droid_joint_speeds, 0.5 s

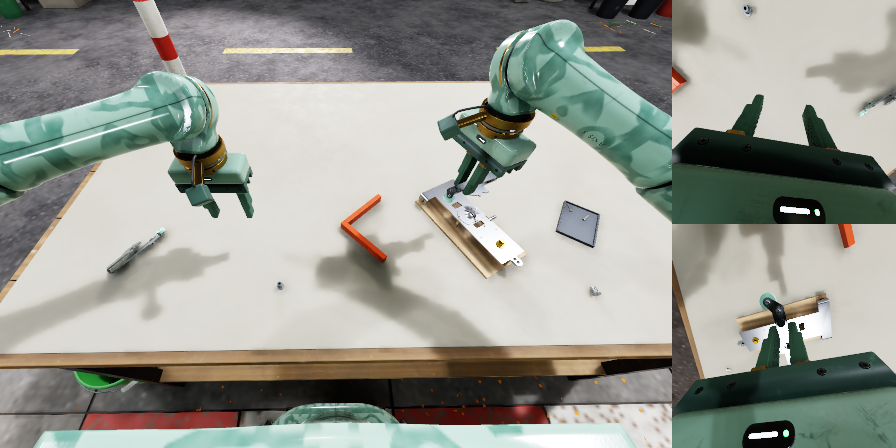R joints 77 44 -58 101 127 -137 -13, 517 -245 164, 0 0 -100, 91 42 0, 13. L joints 88 44 -82 106 118 -112 -83, 490 195 124, -1 -1 -100, 2 100 -1, 56. Torso joints 260. Base. Camera 172 0 524, 58 -1 -81, -1 -100 0

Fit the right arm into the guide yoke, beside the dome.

[0.01, -0.01, -0.01, 0.00, 0.00, 0.00, 0.01, 1.00, 0.00, 0.01, 0.00, 0.00, 0.00, 0.00, -0.01, 0.50, 0.000, 0.000, 0.026, 0.001]
